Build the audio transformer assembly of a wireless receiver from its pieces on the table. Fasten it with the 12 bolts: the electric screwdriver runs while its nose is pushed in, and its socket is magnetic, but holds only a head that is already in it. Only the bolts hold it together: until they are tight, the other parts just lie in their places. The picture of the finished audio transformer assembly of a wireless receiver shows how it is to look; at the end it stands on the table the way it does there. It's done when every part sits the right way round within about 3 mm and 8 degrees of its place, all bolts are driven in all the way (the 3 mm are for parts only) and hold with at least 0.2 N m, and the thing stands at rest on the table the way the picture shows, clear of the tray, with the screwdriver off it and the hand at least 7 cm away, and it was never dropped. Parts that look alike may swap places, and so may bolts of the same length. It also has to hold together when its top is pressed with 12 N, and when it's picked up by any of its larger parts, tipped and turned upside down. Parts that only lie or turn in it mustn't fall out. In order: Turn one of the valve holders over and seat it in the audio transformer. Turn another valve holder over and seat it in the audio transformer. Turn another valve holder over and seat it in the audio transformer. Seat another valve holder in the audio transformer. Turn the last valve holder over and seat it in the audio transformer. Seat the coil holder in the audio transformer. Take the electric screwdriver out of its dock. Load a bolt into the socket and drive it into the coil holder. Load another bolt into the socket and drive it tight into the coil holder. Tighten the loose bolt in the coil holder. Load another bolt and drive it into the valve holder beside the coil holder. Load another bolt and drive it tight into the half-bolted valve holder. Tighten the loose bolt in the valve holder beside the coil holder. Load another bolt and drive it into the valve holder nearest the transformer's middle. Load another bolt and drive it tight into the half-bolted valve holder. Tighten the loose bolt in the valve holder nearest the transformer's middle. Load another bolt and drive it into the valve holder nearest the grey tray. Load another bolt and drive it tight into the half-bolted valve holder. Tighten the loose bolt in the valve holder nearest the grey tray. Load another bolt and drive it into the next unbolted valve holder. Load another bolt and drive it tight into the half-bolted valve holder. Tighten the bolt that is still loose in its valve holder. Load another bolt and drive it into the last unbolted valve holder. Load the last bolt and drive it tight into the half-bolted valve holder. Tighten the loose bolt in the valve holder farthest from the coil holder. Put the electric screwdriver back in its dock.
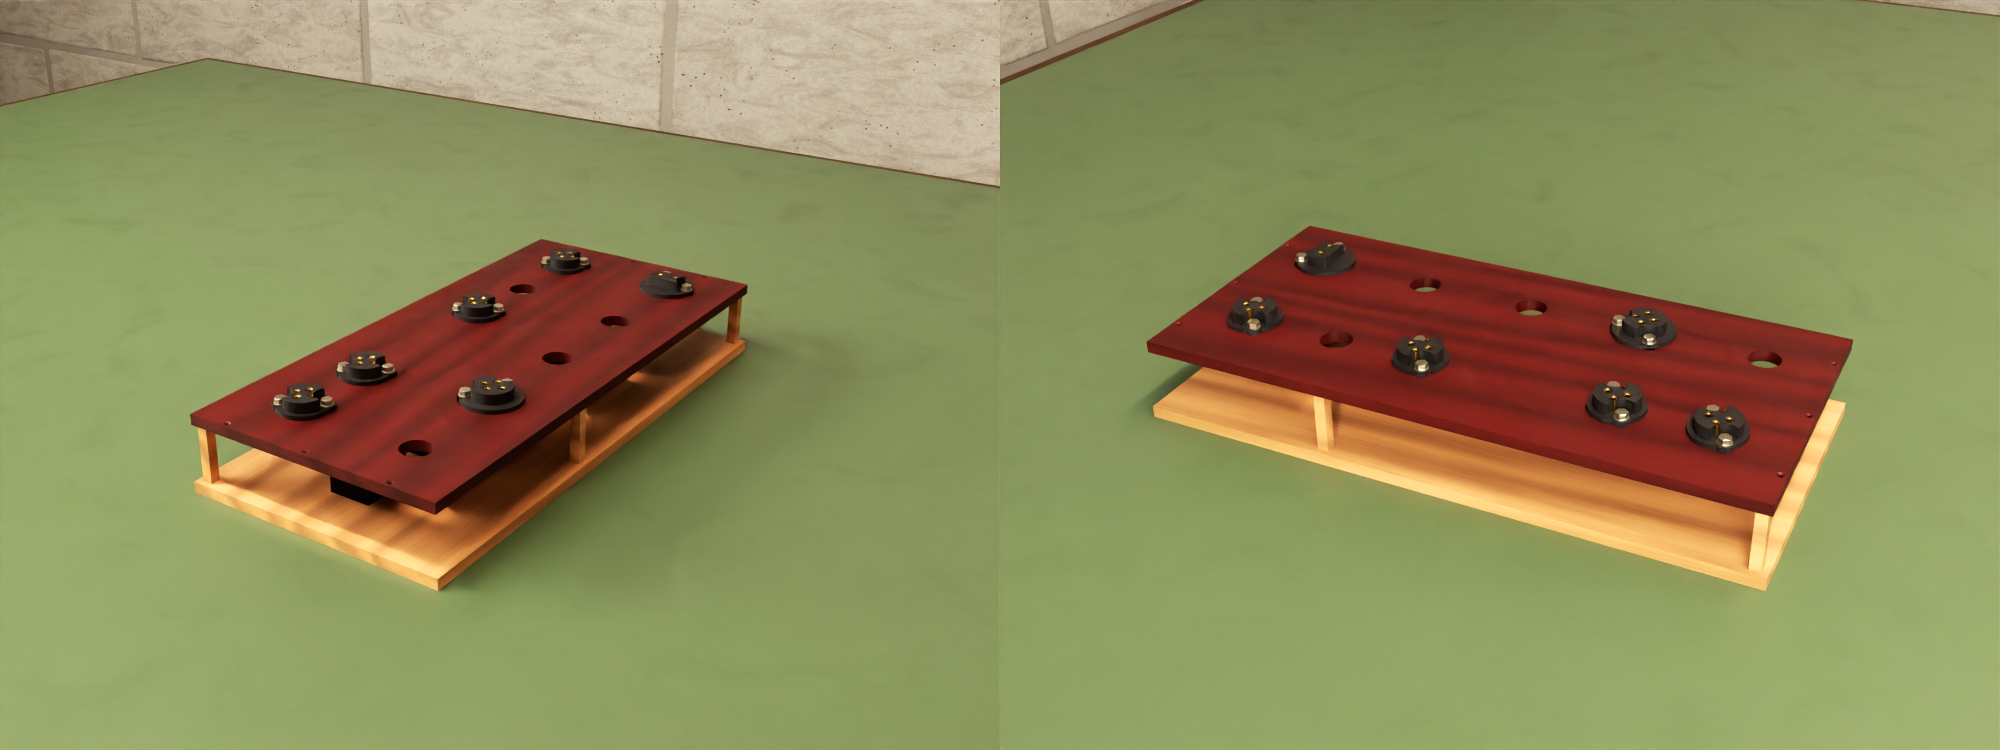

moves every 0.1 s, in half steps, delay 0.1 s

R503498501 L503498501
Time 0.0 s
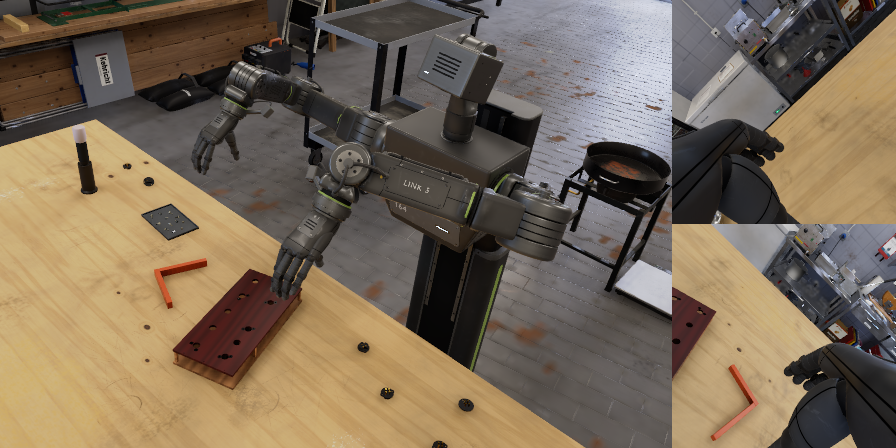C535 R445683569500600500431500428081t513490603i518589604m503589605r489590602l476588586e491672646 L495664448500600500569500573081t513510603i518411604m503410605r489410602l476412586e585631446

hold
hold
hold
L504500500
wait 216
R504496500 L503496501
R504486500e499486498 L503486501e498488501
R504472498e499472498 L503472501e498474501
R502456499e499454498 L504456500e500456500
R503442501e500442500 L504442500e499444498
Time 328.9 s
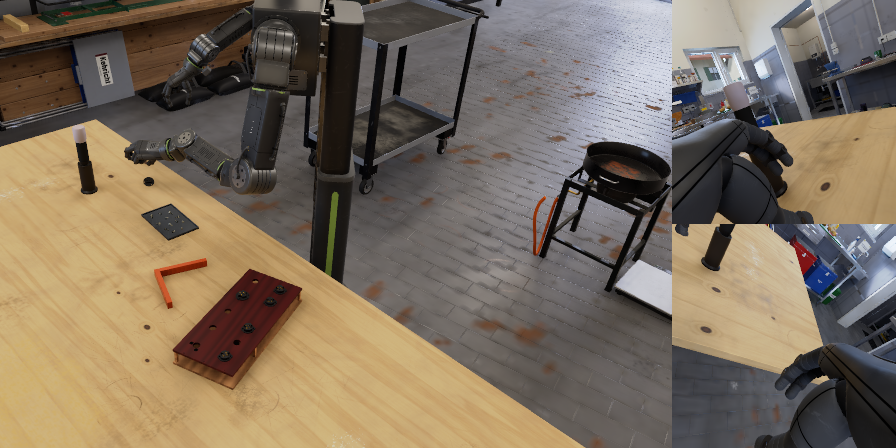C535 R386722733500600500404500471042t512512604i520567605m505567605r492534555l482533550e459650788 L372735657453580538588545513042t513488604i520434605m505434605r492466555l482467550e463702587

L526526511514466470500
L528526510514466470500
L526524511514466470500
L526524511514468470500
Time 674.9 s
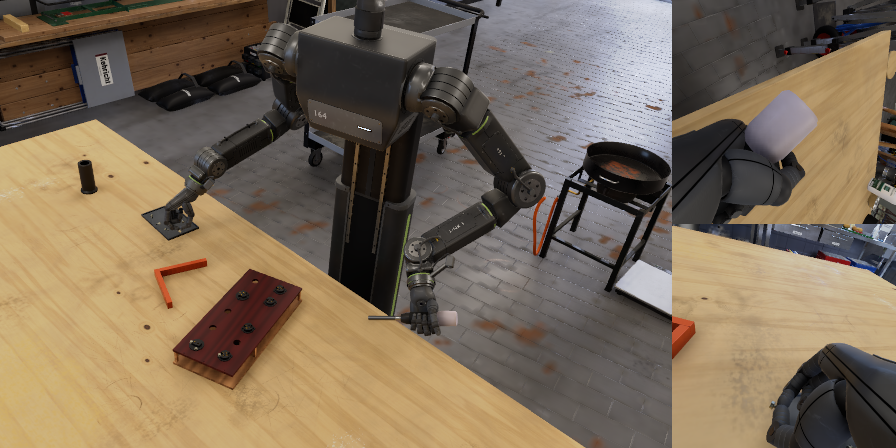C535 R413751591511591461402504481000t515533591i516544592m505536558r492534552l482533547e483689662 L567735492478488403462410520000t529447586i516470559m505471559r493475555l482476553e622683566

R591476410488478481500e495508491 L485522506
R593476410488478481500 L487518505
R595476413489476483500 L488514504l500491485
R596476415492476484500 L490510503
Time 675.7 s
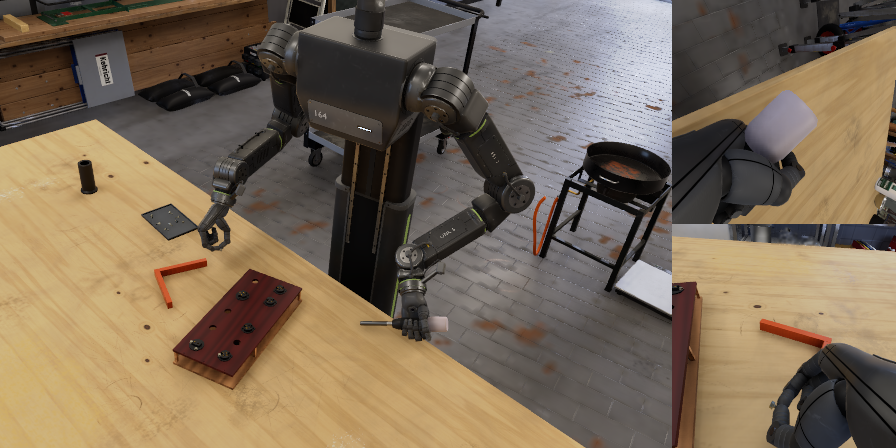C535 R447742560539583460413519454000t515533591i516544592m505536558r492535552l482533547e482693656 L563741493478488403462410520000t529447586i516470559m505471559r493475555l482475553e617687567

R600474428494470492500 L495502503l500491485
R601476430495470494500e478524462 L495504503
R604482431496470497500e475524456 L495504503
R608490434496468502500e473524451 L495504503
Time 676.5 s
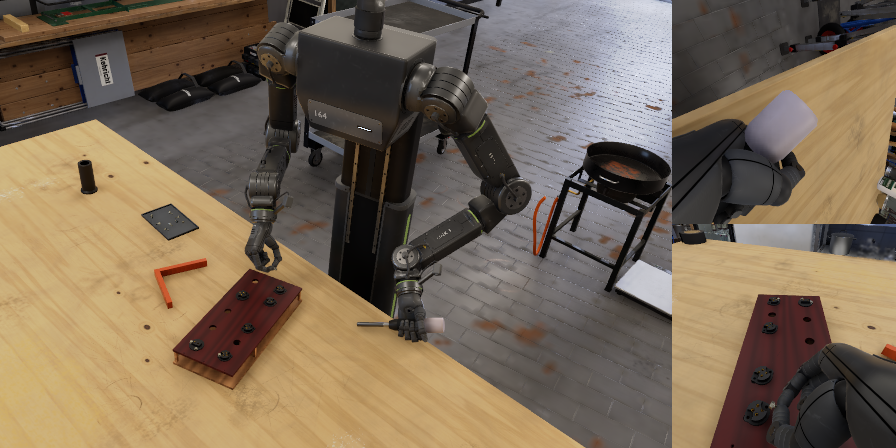C535 R483736537553581473436518426000t515533590i516544592m505536558r492535552l482533547e477701642 L561743494478488403462410520000t529447586i516470559m505471559r493475555l482475553e615689567

R614518442496464513500e460520417 L494502501
R612530447496464518500e466518412 L494502501
R614546450496466522500e485514409 L495502503i502491488m501492490
R610556452495466525500
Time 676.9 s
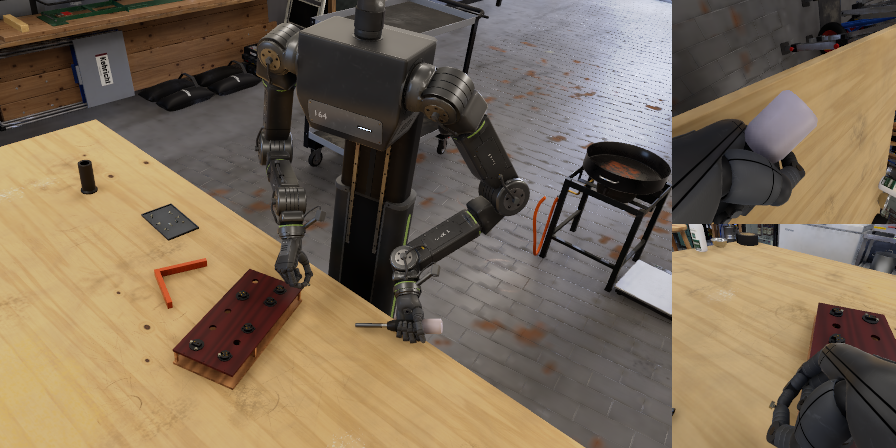C535 R502739527551584483451512414000t515533590i516544592m505536558r492535552l482533547e472704628 L560743494478488403462410520000t529447586i516470559m505471559r493475555l482475553e614689567

R606562452493468526500
R592560460494470523500 L499500503
R570554471496476518500i500498499 Lm500492490
R545546482497484513500 L496500502
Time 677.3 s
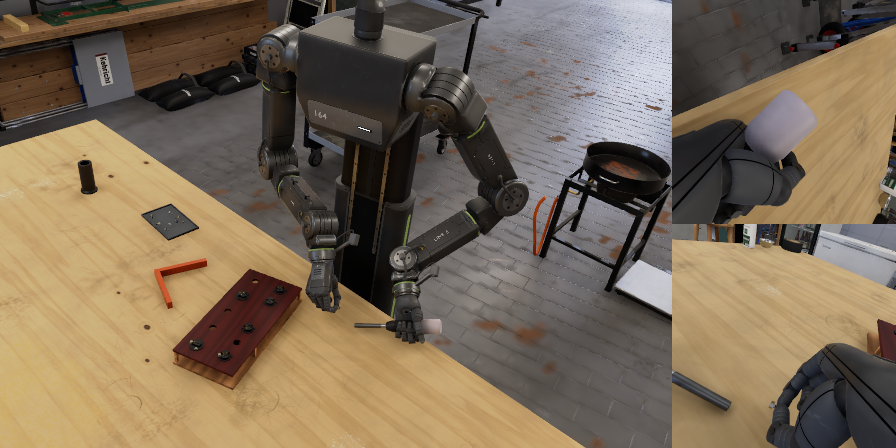C535 R520749519540591489467503406000t515533590i516544592m505536558r492535552l482533547e477706614 L560744494478488403462410520000t529447586i517470559m505471559r493475555l482475553e614690567

R520538492t499502499 L495500503m499492490
R506530499 L495500503i501491488
R498522501
R496516502t500502499 L496500502
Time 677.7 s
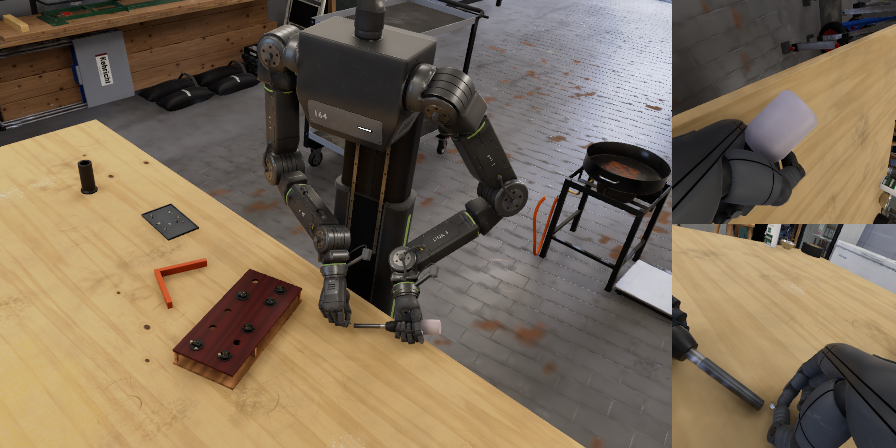C535 R525756516536593491473501404000t514533590i516544592m505536558r492535552l482533547e480706610 L559744494478488403462410520000t529447586i517470559m505471559r493475555l482475553e614690567

R496510502 Lr499490489
R496506502
hold
hold
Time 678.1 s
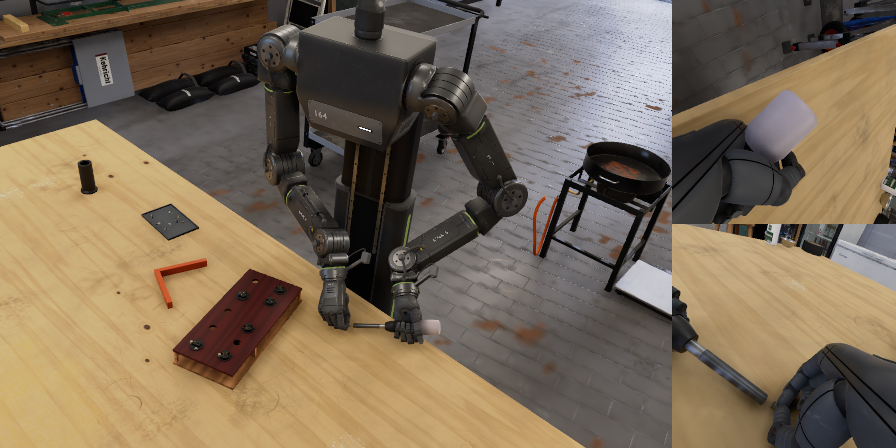C535 R525758516536593490473500404000t514533590i516544592m505536558r492535552l482533547e480705609 L559744494478488403463409520000t529447586i517470559m505471559r493475556l482475553e613690567

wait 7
Li501490488
hold
hold
hold
Lr498491488
hold
hold
hold
hold
Ll499492486
Rt501504499i501496498m500500499r500500499
Rt501504498m500500498r500500498l500501499 L496498500
Rl500501498 L493498499r499490488
Rt500504498m500500498r500500498 L488500499
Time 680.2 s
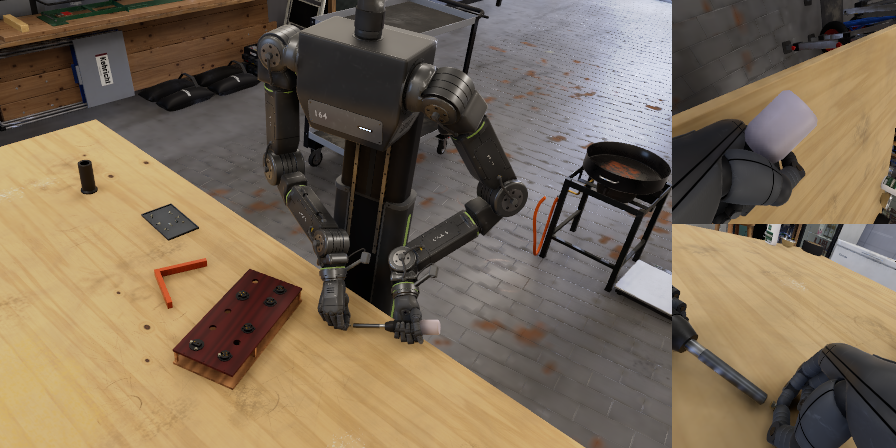C535 R525758516536593490473500404000t515533590i516544592m505536557r492535551l482534546e480705609 L559744494478488403463409520000t529447586i517470559m505471559r492475555l482476553e613690567

L487500502m500491490
Rm500501498r499501498l500500499 L487500505
L487500505
L487500505l500491485
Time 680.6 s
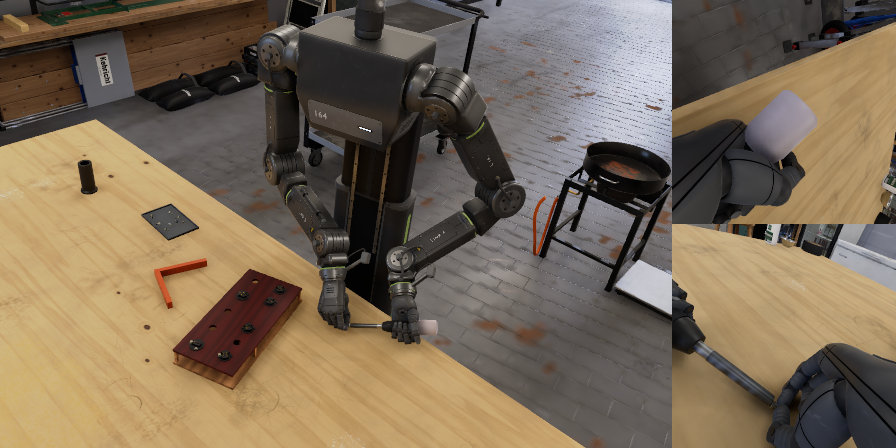C535 R525758516536593490473500404000t515533590i516544592m505537555r492535549l482534544e480705609 L557745494478488403463409519000t529447586i517470559m505471559r492475555l482476553e612691567

L488500506
L486500507
L488500506r499490489
R500504500
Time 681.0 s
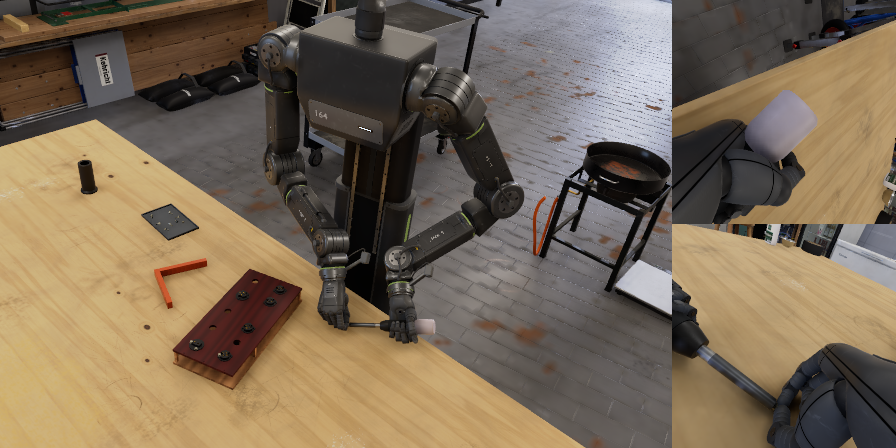C535 R525758516536593490473500404000t514533590i516544592m505537554r491535548l482534544e480705609 L556745494477489403463409520000t529447586i517470559m505471559r492475555l482475553e612692567

hold
Rt501504499 Ll500491485
R502502499
hold
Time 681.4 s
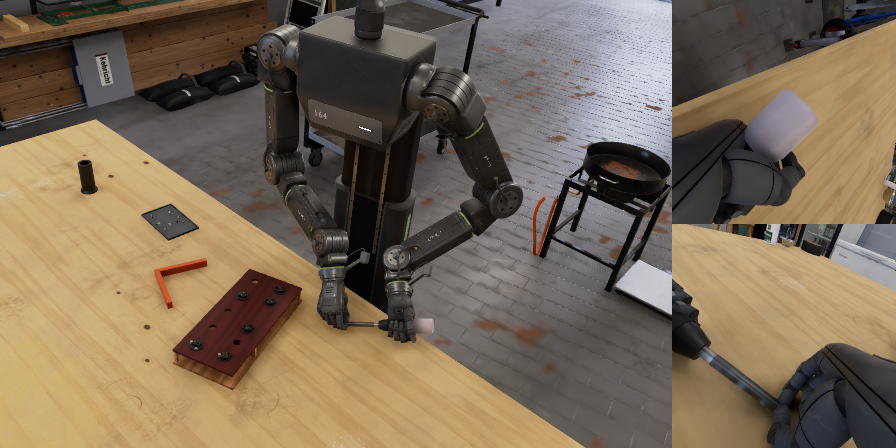C535 R524758517536593490473500404000t514533590i516543591m505537554r491535548l482534544e480706609 L555745495477489403463409520000t529447586i517470559m505471559r493474556l482475553e611692568

L498500501
R502504499 L502498499
Rt500502499i500498499 L506496499
Rt499500500i500500499 L510494497
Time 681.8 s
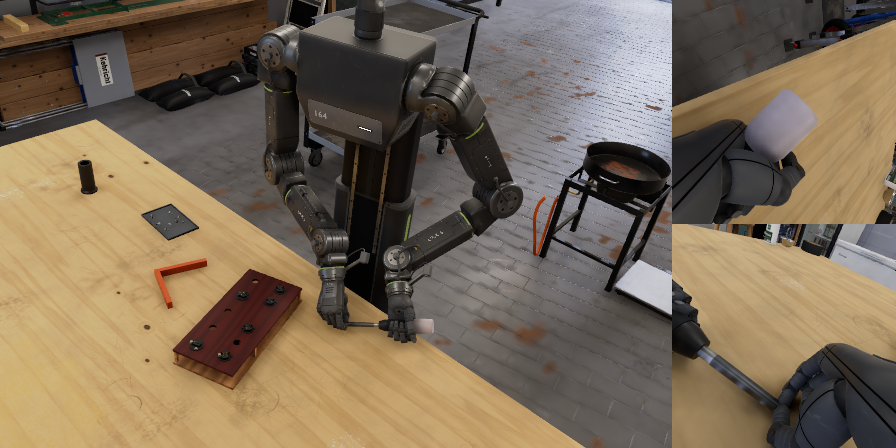C535 R524758517536593490473500404000t514533590i516543591m505537554r491535548l482534544e480706610 L555745495477489403463409520000t529447586i517470559m505471559r493474556l482475553e611692567

Rt500499500i500501500 L515494494
Rt500498500i500502500 L520492494
L518490495r499491488
R501502502 L513490498
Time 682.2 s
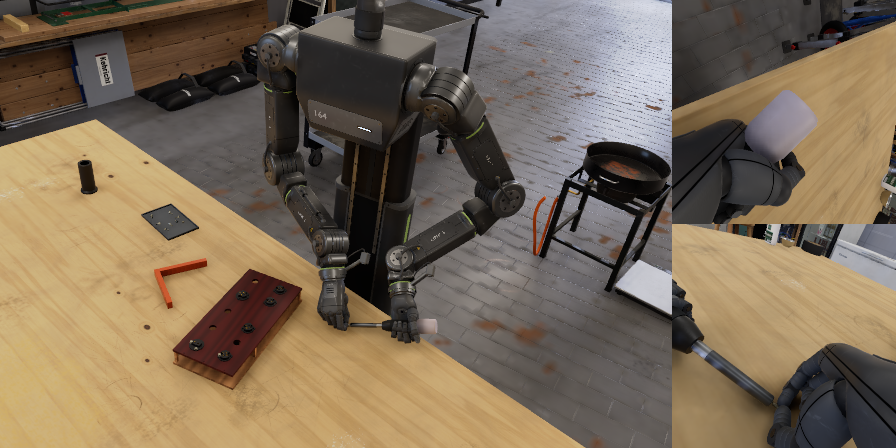C535 R525759516536593490473500404000t514532589i516544591m505537554r491535548l482534544e480706609 L558744494477488403462410520000t529447586i517470559m505471559r493474556l482475553e613691567

Ri500502501 L509492500
Rt501498502 Lm499492490
hold
Rt501497502i500502501
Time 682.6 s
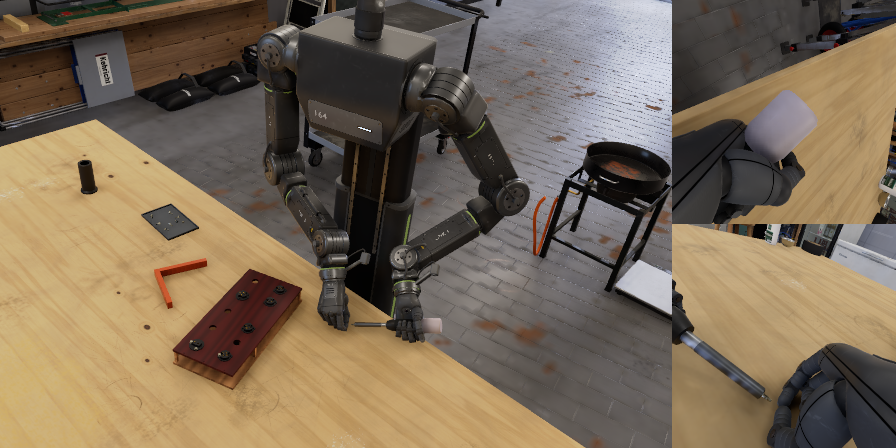C535 R525759516536593490473500404000t514532589i516545591m505537554r491535548l482534544e480706609 L559743494477488403462410520000t529447586i517470559m505471559r493475555l482475553e615689567

Rt500497502
Ri499502501
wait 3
Ri500501502
hold
Rt499497502 Ll499492485
hold
Lm500491490
hold
hold
Ri500501501
hold
Ll500491485
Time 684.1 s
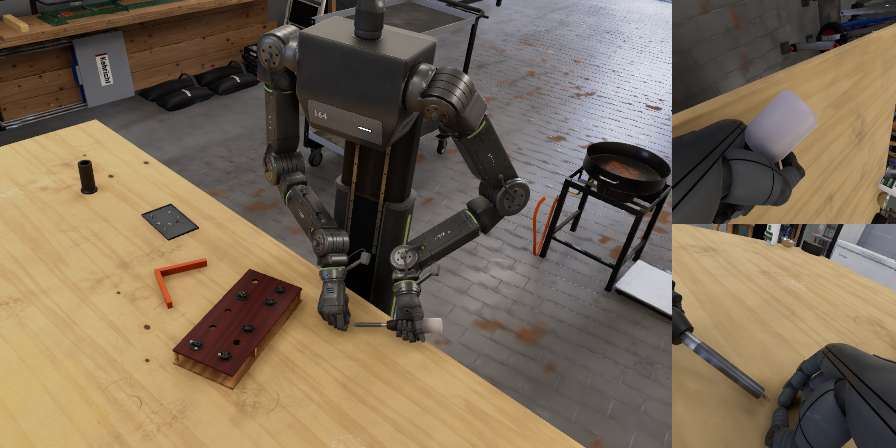C535 R525758516536593490473500404000t515530590i516545592m505537554r491535548l482534544e480705609 L560743494478488403462410520000t529447586i517470559m504471559r493475555l482475553e615689567

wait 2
Rt498498501
Ri500502500
hold
Lm500492490
Ll500491485
Lr498490489
R496500502i500500501 L500496500
R496498502 L502490499
R494490501i500499500e490500498 L504480498501502497500
R491484500498500501500t499497501i499500500 L501470497498504496500
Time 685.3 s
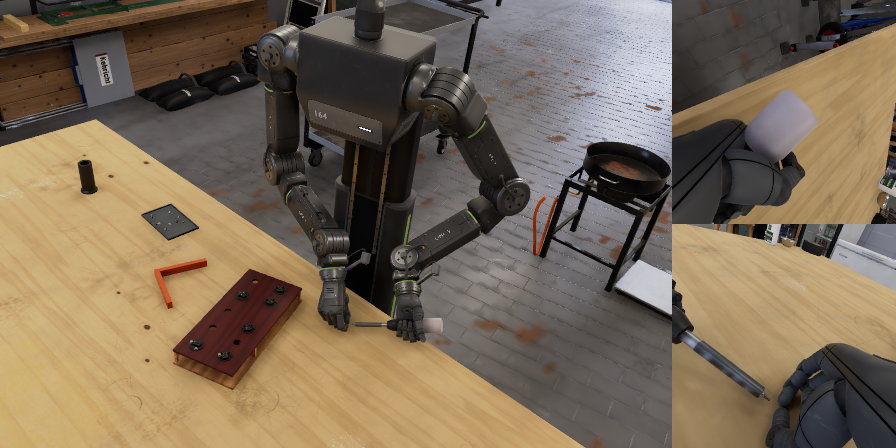C535 R525758516536593490473501404000t514530590i516547592m505537554r491535548l482534544e480706609 L560742493478488403462410520000t529447586i517470559m505471559r492475556l482475553e615689567

R482476496497498504500t500497500i499503499m500500501r500500501l500500501 L482458496492508493500
R473474491t501500500i499504500m500499504r500499504l500499502 L456448493487514489500
R459470485496496506500m500500502l501498503 L427440490481520485500
R443470482496496506500t501501500m500498504r500500503l501498503 L409434488477524481500r499491488
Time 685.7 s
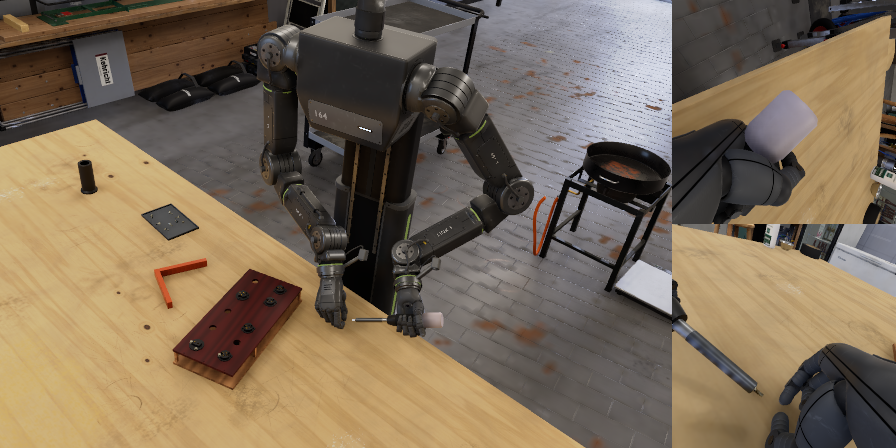C535 R523756516535593490474499404003t513527591i515548592m505537555r491535549l482534544e477706609 L559737493474486404460411523000t529447586i517470559m505471559r492475556l482475553e616688566

R434470480496496509500m500499503r500500503 L397430488473526478500
R431472479496496509500m500499503r500500502 L395430489472528476500
R431472479494494510500m500500502l500500501 L395426489472530476500
R432470481494494510500m500500502r500500501l500500501 L396420490472530476500
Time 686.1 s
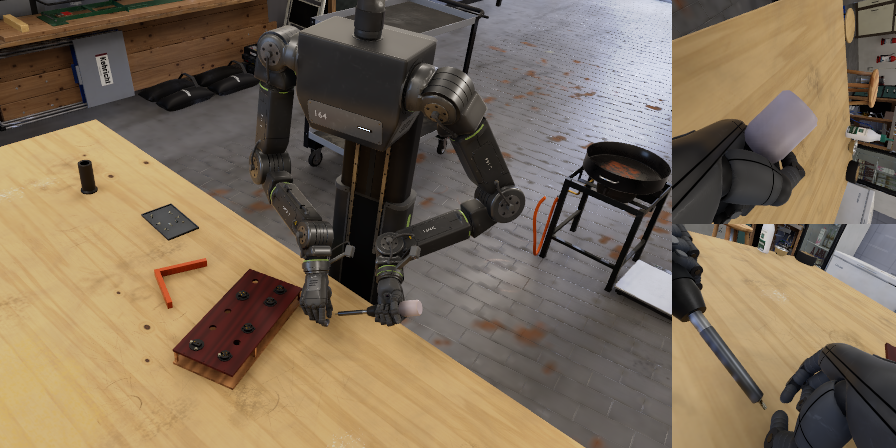C535 R512750512531595489476496403002t514528591i515550592m505535559r491534553l482532548e470705608 L541725490458477412454422543000t529447586i517470559m505471559r492475555l482475553e611692563

R432468481494494510500r500500501l500500501 L396416490473530478500
R431468484496496509500m500501501l500500501e444488488 L396418490472530476500
R428468483496496509500m500501501 L397422488470530477500
R428468483496496509500r500499501 L395426484470532477500r500490489
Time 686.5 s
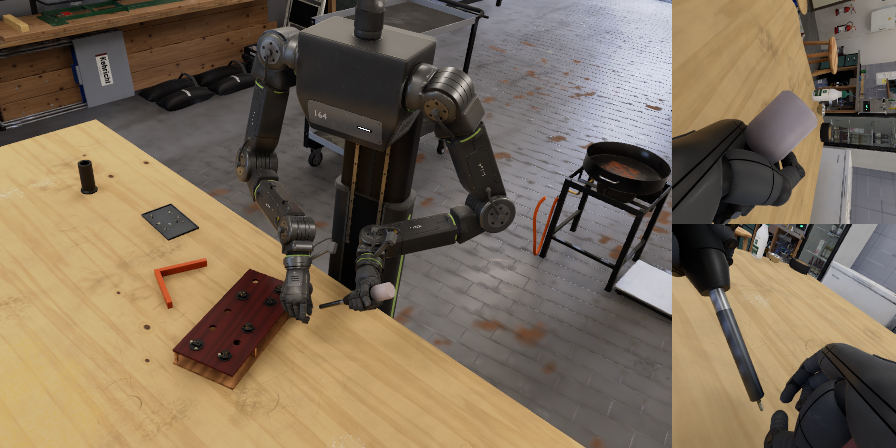C535 R500745508526596486480492402002t514528591i515550592m505535561r491534554l482532549e461704606 L523712488440471425453437562000t529447586i517470559m505471559r492475555l482475553e605696557

R428470483494496510500l500501501 L396438481472532476500
R430470482495494512500 L396454481472532476500
R431474484495494512500 L394472482472530476500
R433476483496494509500 L393486481471530474500
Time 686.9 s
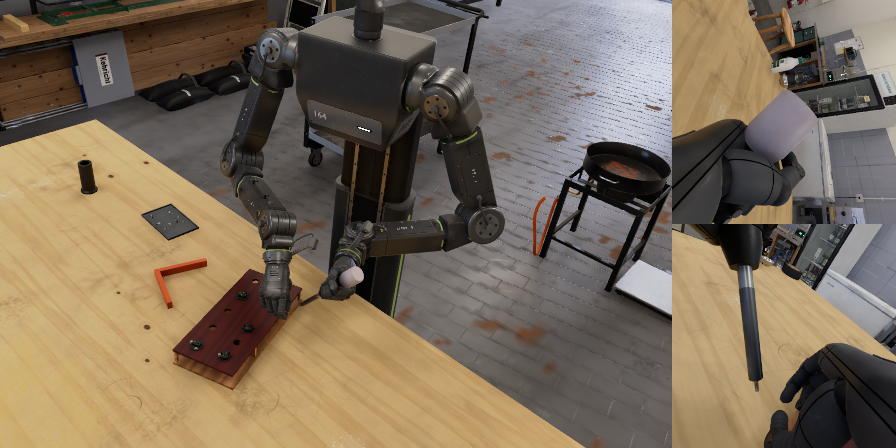C535 R488740505520597484483488402002t514528591i515550592m505536562r491534555l482533550e452701604 L504701486425469442458455579000t529447586i517470559m505471559r493474555l482475553e597699548

R430480482496496509500 L392494481471532474500
R427484481494496510500 L390498482473532473500r498491488
R426488479494496510500 L390498482473532473500
R425492480495494512500 L390496482473530473500
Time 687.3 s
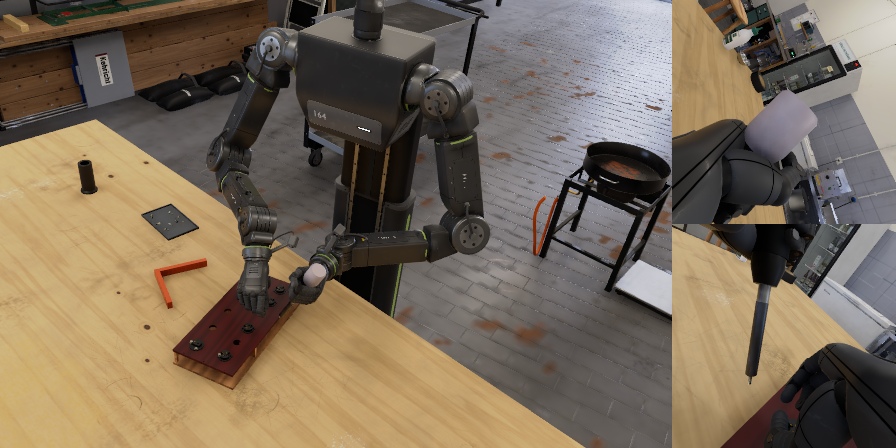C535 R477737502516597483486485402002t514528591i515550592m505536562r491534556l482533550e445698603 L488699483414471459467472590000t529447586i517470559m505471559r493474555l482475553e586700538

R427494481495494512500 L390496482471530474500
R426496484495494512500 L388500483473530473500
R428498483494496510500 L391504484473530473500r499490489
R426498482494496510500 L397506483476530474500
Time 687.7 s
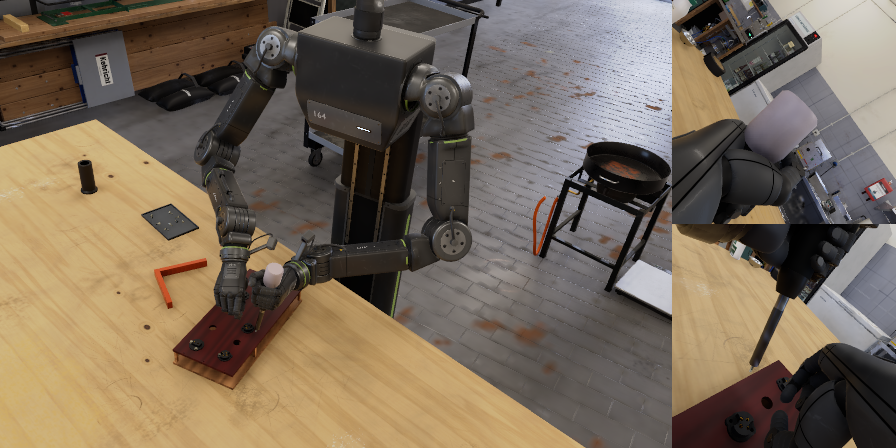C535 R463736498510597480491481402002t514528591i515550592m505536562r491534556l482533550e438694601 L466699480404479481482495598000t529447586i517470559m505471559r492475555l482475553e574698529

R426498479494496510500 L417510487479524477500
R426498478495494512500 L439516491485518483500
R426496479495494512500e463466481 L464522496489512488500
R427494481495496512500 L486524498
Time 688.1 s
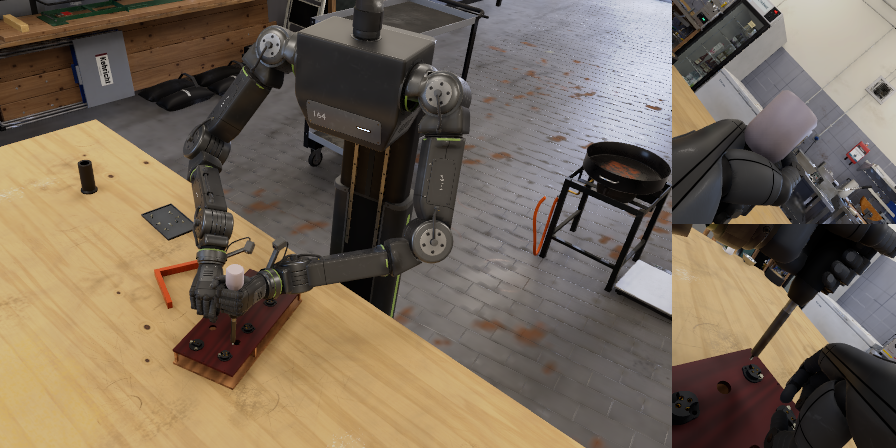C535 R450736494505597477495477403002t514528591i515550592m505536562r491534556l482533550e432690600 L450701478401490498497509599000t529447586i517470559m505471559r492475555l482475553e563694521

R439494486496496509500 L497522499
R452496491496498506500 L502518499501500497500
R472498494 L502510499
L502504499
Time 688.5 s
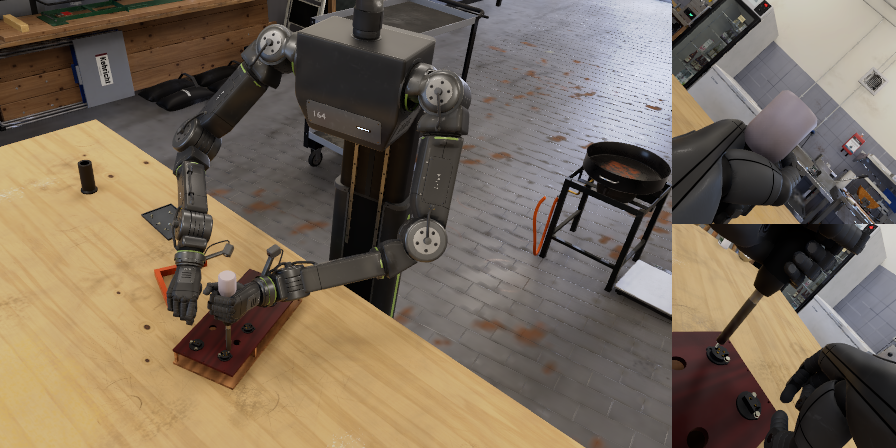C535 R440736491500597475499475403002t514528591i515550592m505536562r491534556l482533550e427685597 L448705478400492501500512599000t529447586i517470559m505471559r492475555l482475553e560693520

R496498500
L503498501499500498500
R501498502 L501498502
hold
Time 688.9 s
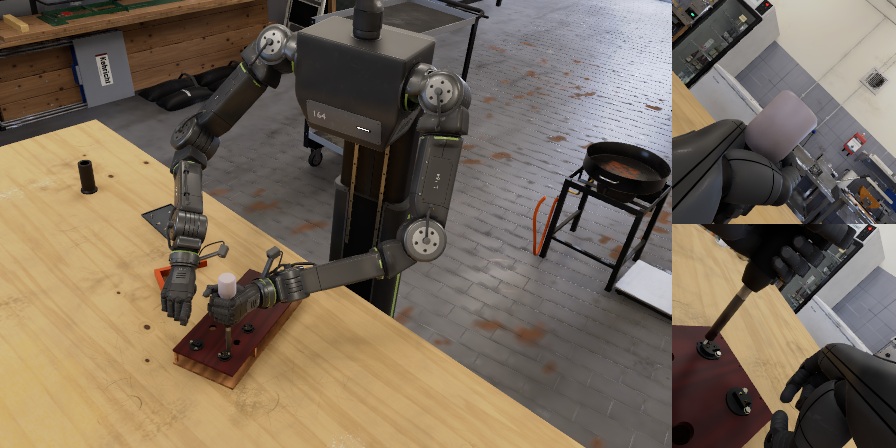C535 R437736490499597474499474403002t514528591i515550592m505536562r491534556l482533550e426684597 L448706478400492500500512599000t529447586i517470559m505471559r492475555l482475553e560693520

hold
hold
Ll499492485
hold
Li501490489
hold
L503498501l500491485
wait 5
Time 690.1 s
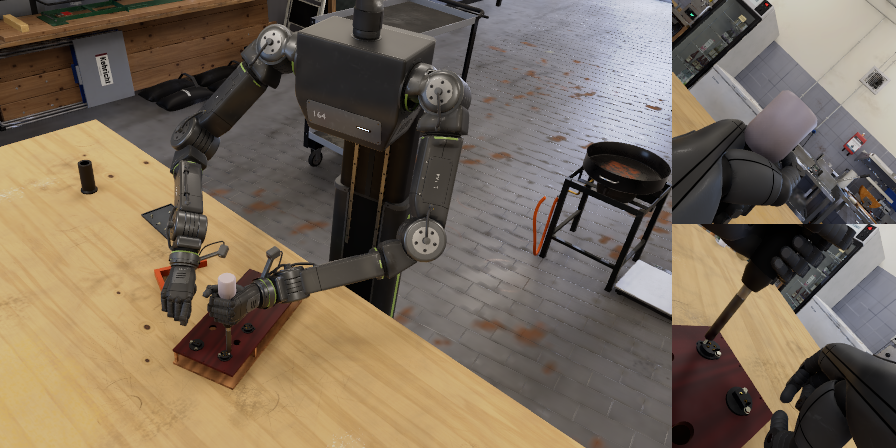C535 R437736490499597474499474403002t514528591i515550592m505536562r491534556l482533550e426684597 L448706478400493500500512599000t529447586i516470559m505471559r492475555l482475553e560693520

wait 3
Li502491488
L504500500
L506502499
L509502500
L509502500l500491485
hold
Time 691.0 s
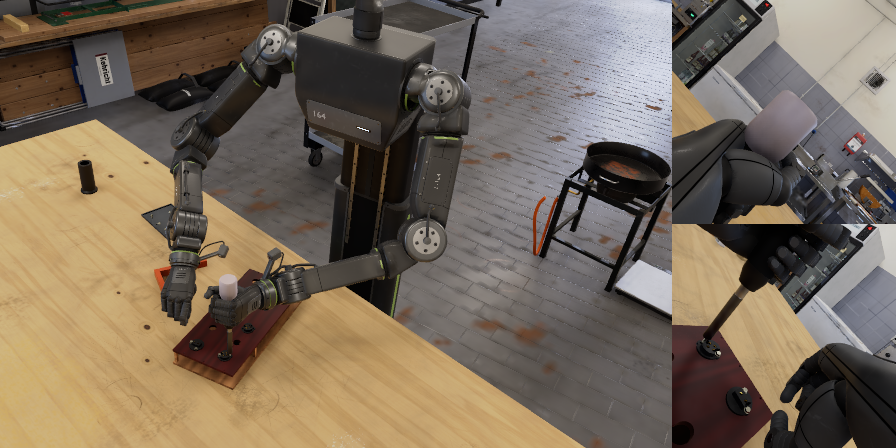C535 R437736490499597474499474403002t514528591i515550592m505536562r491534556l482533550e426684597 L449707478400493500500512599000t529447586i517470559m505471559r492475555l482475553e560693519

L504500500
hold
hold
hold
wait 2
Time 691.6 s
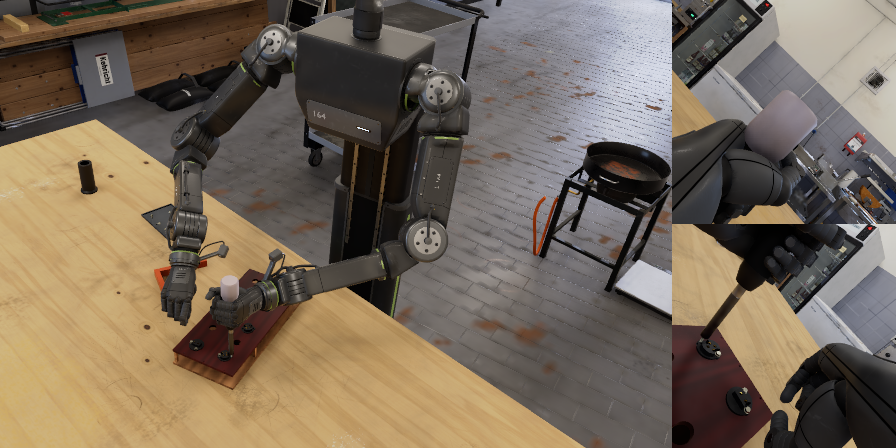C535 R437736490499597474499474403002t514528591i515550592m505536562r491534556l482533550e426684597 L450707477400493500500512599000t529447586i517470559m505471559r492475555l482475553e561693519

Li501490489
hold
hold
hold
L502498504
L499500503
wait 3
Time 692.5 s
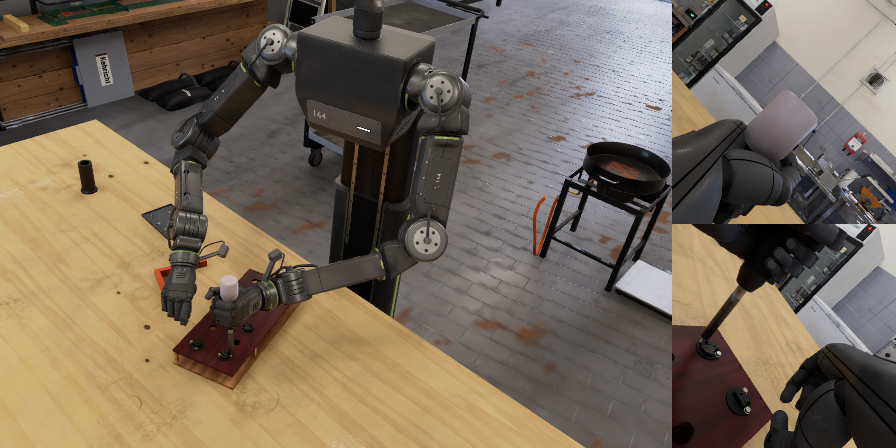C535 R437736491499597474499474403002t514528591i515550592m505536562r491534556l482533550e426684597 L449707477400493501500512599000t529447586i517470559m505471559r492475555l482475553e560693519

hold
L503500501i501491488
hold
L503500501
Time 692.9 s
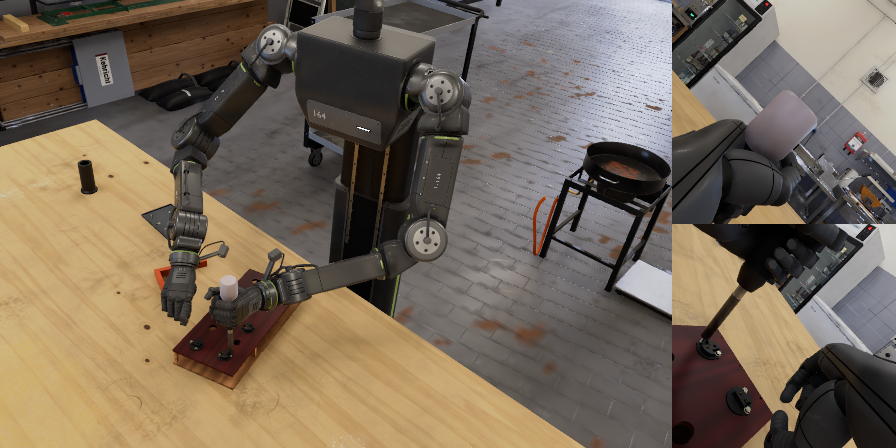C535 R437736491499597474499474403002t514528591i515550592m505536562r491534556l482533550e426684597 L449707477400493501500512599000t529447586i517470559m505471559r492475555l482475553e560693519

hold
hold
hold
Ll499492485
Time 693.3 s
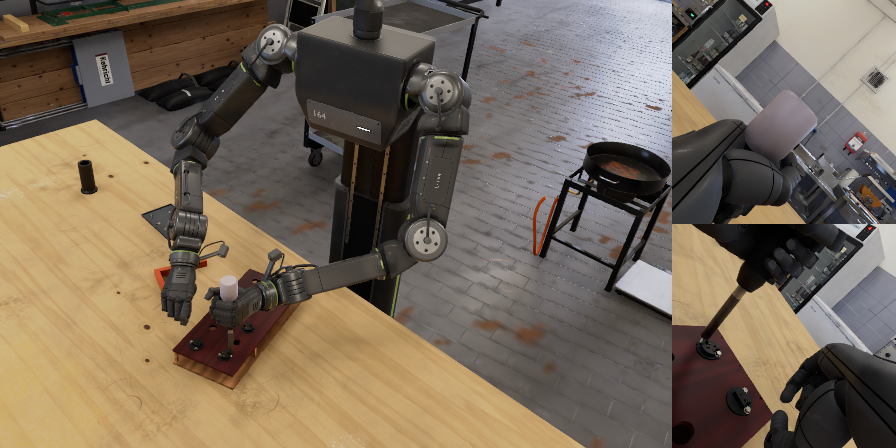C535 R437736491499597474499474403002t514528591i515550592m505536562r491534556l482533550e426684597 L449707477400493500500512599000t529447586i517470559m505471559r492475555l482475553e560693519

hold
hold
hold
hold
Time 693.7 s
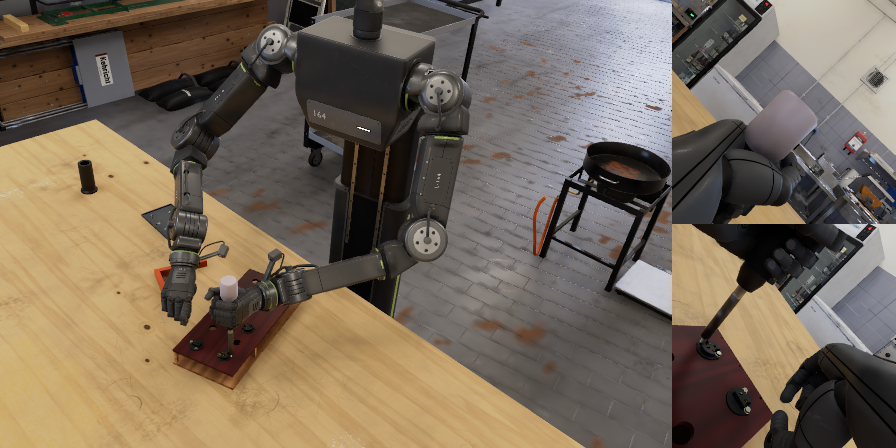C535 R437736491499597474499474403002t514528591i515550592m505536562r491534556l482533550e426684597 L449707477400493501500512599000t529447586i517470559m505471559r492475555l482476553e560693519

L501494502
L501492502
Ll500491485
hold
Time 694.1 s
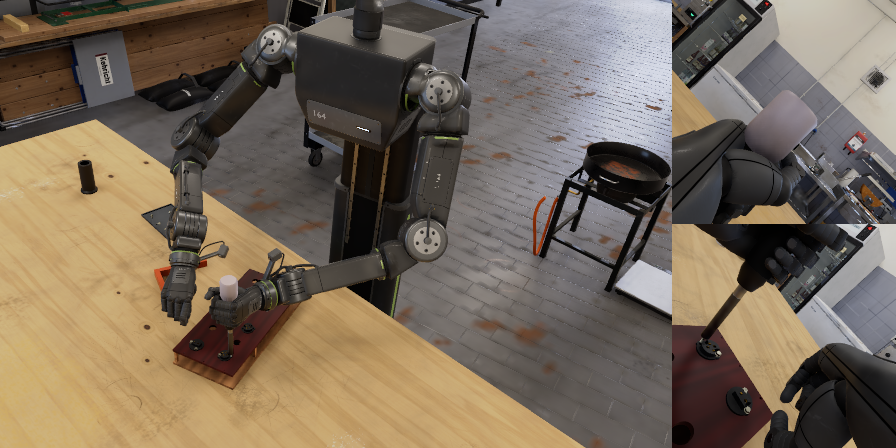C535 R437736490499597474499474403002t514528591i515550592m505536562r491534556l482533550e426684597 L449707477400493501500512599000t529447586i517470559m505471559r492475555l482476553e560693519

hold
hold
Lm500491490l500491485
hold
Lr500490488
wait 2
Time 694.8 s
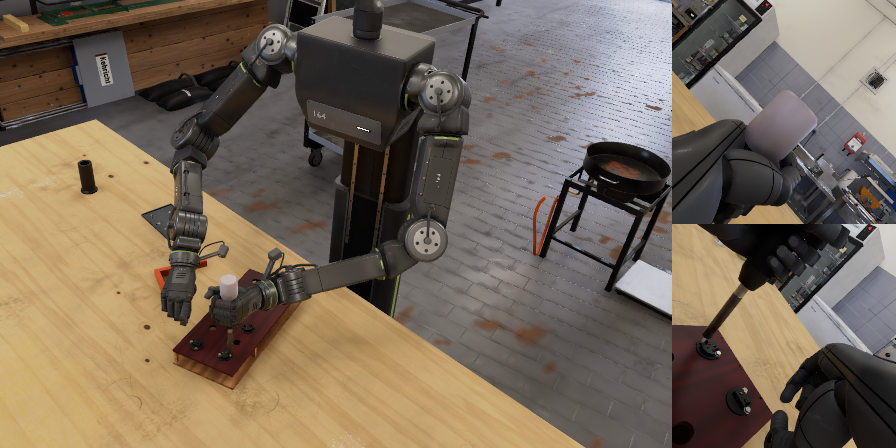C535 R437736491499597474499474403002t514528591i515550592m505536562r491534556l482533550e426684597 L449707477400493500500512599000t529447586i517470559m505471559r492475555l482475553e560693519

hold
hold
Lr498491488
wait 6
Lr499490489
Lm499491490
hold
L502498504
L501498506
hold
L501500506
hold
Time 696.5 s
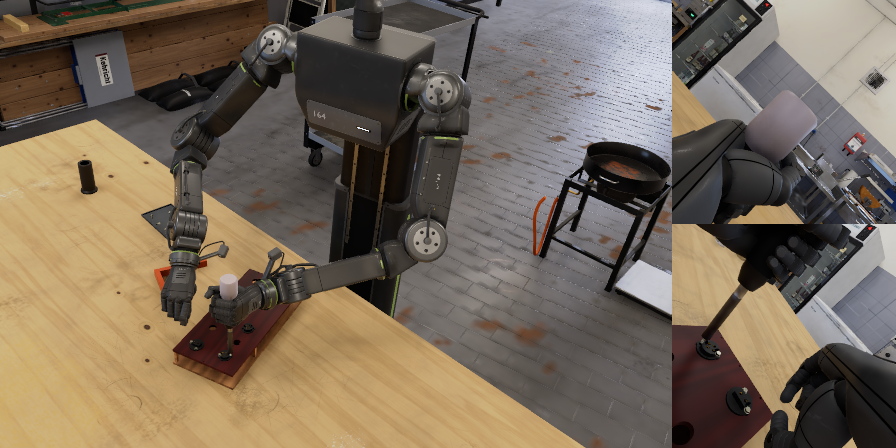C535 R437736490499597474499474403002t514528591i515550592m505536562r491534556l482533550e426684597 L449707478400493500500512599000t529447586i517470559m504471559r492475555l482475553e560693520

hold
L504498503
L505498502m500491490
Ll499492485
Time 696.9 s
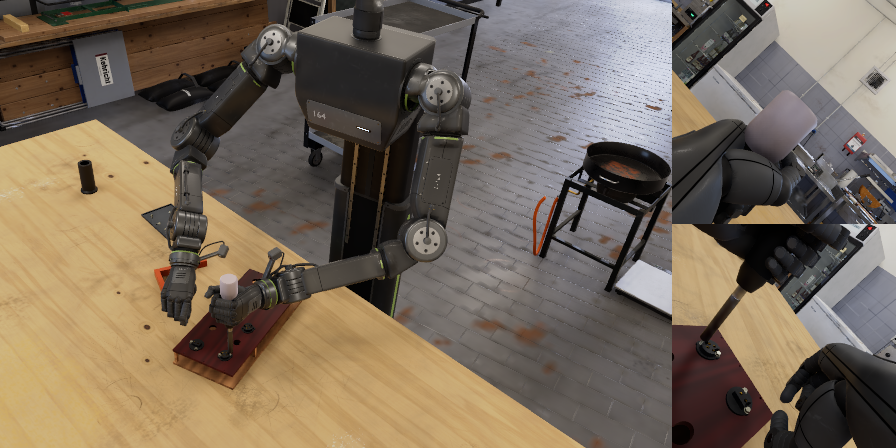C535 R437736490499597474499474403002t514528591i515550592m505536562r491534556l482533550e426684597 L449707478400493500500512599000t529447586i517470559m504471559r492475555l482475553e560693520

L503498501
hold
L501498502
L502498504
L504498503
hold
Ll500491485
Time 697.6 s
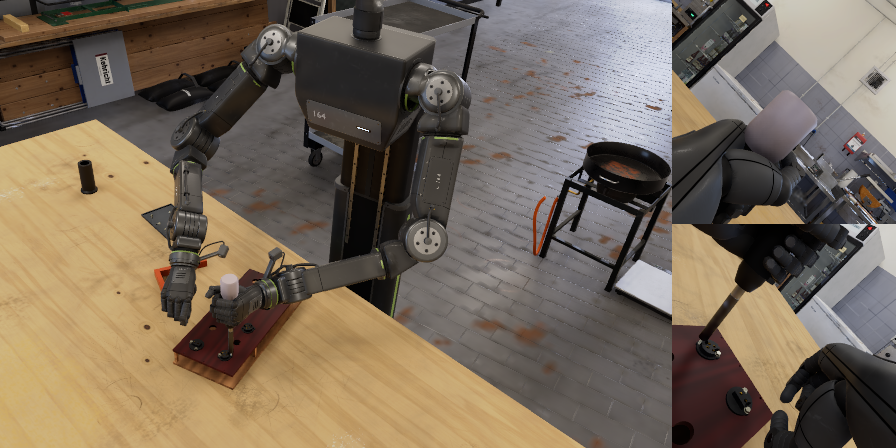C535 R437736490499597474499474403002t514528591i515550592m505536562r491534556l482533550e426684597 L449707478400493500500512599000t529447586i517470559m504471559r492475555l482476553e561693520

hold
hold
L501498502
hold
Lm500491490
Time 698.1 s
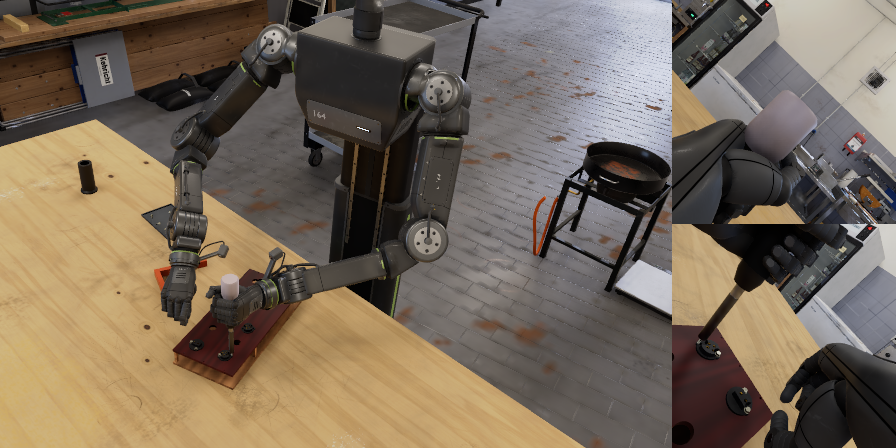C535 R437736491499597474499474403002t514528591i515550592m505536562r491534556l482533550e426684597 L449707478400493500500512599000t529447586i517470559m504471559r492475555l482475553e561693520

Ll500491485
hold
hold
hold
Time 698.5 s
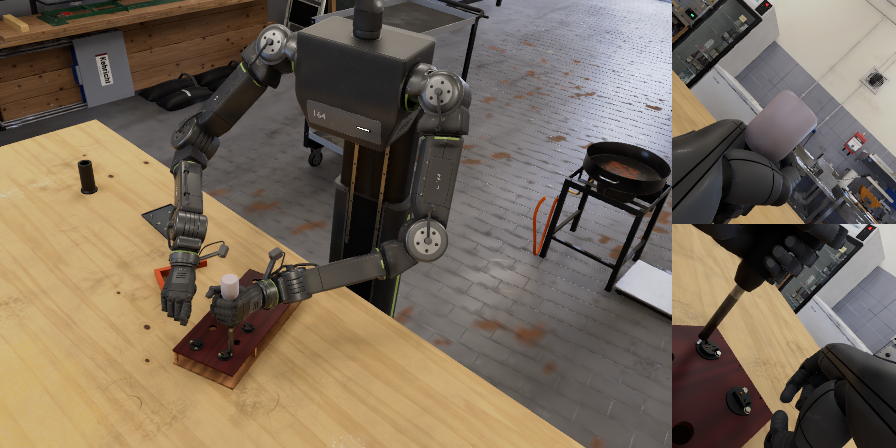C535 R437736491499597474499474403002t514528591i515550592m505536562r491534556l482533550e426684597 L449707478400493500500512599000t529447586i517470559m505471559r492475555l482475553e561693520

hold
hold
hold
hold
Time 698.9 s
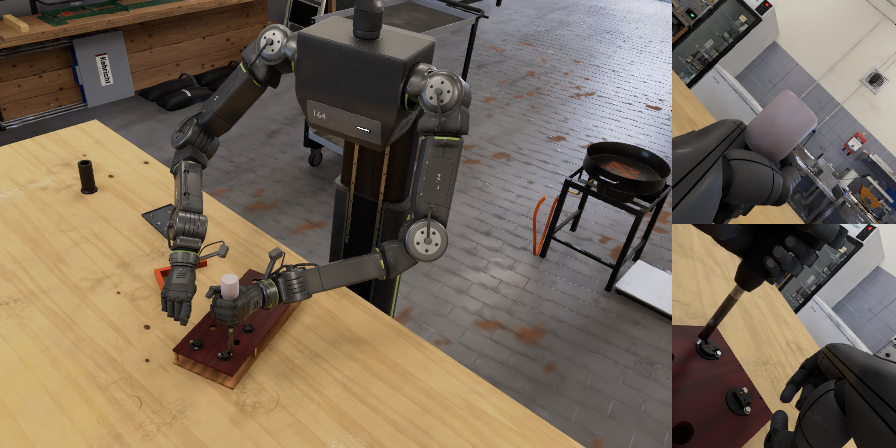C535 R437736491499597474499474403002t514528591i515550592m505536562r491534556l482533550e426684597 L449707478400493500500512599000t529447586i517470559m505471559r492475555l482475553e561693520

hold
hold
hold
hold
hold
